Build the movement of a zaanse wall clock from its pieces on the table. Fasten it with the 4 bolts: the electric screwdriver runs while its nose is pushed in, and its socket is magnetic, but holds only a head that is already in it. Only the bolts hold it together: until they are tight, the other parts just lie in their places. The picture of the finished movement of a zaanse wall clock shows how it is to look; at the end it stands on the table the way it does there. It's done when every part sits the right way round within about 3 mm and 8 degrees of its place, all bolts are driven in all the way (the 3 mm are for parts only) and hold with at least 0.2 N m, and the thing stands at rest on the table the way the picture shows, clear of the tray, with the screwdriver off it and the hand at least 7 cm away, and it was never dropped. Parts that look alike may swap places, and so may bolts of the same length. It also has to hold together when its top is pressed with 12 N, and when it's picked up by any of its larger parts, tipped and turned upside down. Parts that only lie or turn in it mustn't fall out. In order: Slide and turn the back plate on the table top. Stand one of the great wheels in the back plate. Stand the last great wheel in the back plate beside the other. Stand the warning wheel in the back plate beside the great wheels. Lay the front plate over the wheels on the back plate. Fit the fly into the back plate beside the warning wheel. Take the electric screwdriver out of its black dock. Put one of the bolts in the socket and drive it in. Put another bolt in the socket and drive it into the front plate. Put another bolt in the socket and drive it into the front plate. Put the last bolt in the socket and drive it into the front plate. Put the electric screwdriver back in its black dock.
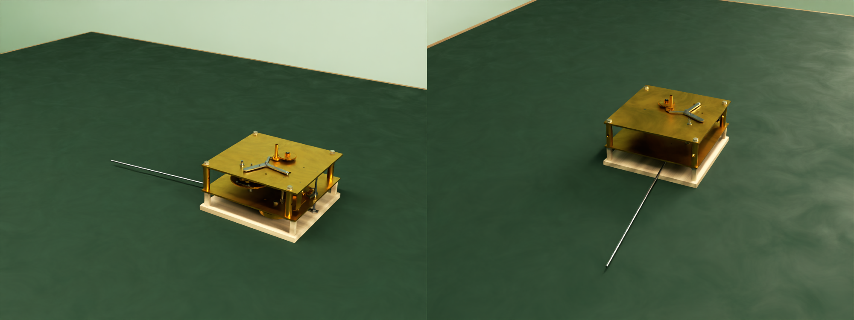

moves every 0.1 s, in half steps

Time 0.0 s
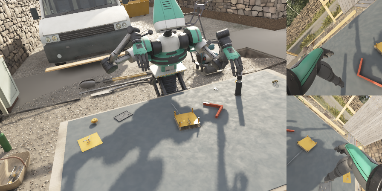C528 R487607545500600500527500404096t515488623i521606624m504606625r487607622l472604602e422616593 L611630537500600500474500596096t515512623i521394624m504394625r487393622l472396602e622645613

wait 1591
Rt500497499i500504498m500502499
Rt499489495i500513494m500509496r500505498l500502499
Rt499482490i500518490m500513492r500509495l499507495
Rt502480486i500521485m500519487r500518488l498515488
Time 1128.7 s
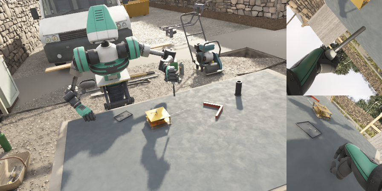C528 R386690536515599503581490442003t518534606i519560608m506543574r490540566l478539559e326675618 L541631532582502443557494582000t535435602i520462568m505463568r491468564l478469561e534636660

R532494506500460502500e505494456 Lt499495496r499490491
R532496504499460504500
R532496504499460504500
R533494506499460504500
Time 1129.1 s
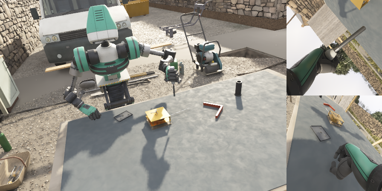C528 R392689537511599506594492468003t518534606i519560608m506543574r490540566l478539559e327673608 L541631532582502443557494582000t535434601i520462568m505463568r491468564l478469561e534636660

R533494506499462504500 Lm501494489r498491490l500489486
R534494504501462504500
R534496503501460504500 Lt499496498
R534496504500460502500
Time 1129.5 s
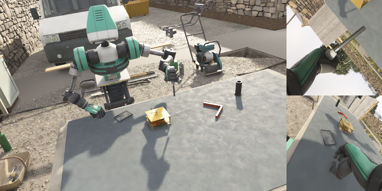C528 R399688538505600508600495495003t518534606i519560608m506543574r490540566l478539559e330671598 L541631532582502443557494582000t535434601i520462568m506463568r491468564l478469561e534636660

R532496506500460502500
R532494506499462504500 Lr499490491
R533494506499460504500 Lm500494489
R535496507499460504500 Li502494488
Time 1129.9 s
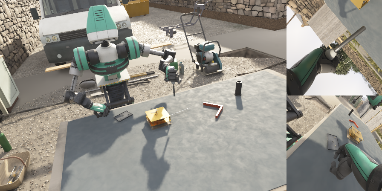C528 R405688540501600508597498523003t518534606i519560608m506543574r490540566l478539559e336668590 L541631532582502443557494582000t535435602i520462568m506463568r491468564l478469561e534636660

R535496507499460504500
R533494506499462504500e525474457
R532494506499462504500e516464453 Li501494488
R530494505501462504500e513458450 Lm499494489l499489487
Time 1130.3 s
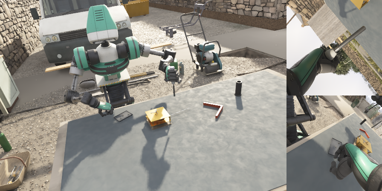C528 R412687541495600507587501549003t518534606i519560608m506543574r490540566l478539559e342663581 L541631532582502443557494582000t535435602i520462568m506463568r491468564l478469561e534636660

R533494508501460504500e519456451
R535494507499460504500e524454453
R535494507499460504500e533460459
R533494508500460502500e538462464
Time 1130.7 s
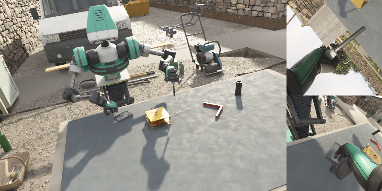C528 R419686542490599505569503572003t518534606i519560608m506543574r490540566l478539559e347654571 L541631532582502443557494582000t535435602i520462568m505463568r491468564l478469561e534636660

R533494508500460502500e538458464
R533494508499462504500e540452465 Lt498495497
R533496508499462504500e543452468
R533494508499460504500e548450473 Lm500494489
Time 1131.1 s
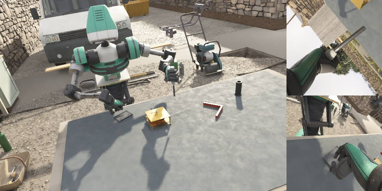C528 R426685544487599501547505588003t518534606i519560608m506543574r490540566l478539559e355645564 L541631532582502443557494582000t535435602i520462568m505463568r491468564l478469561e534636660

R533496506499462504500
R532500506499464504500e555468485
R525508506500468502500e546472489
R519514505500474502500e535472490
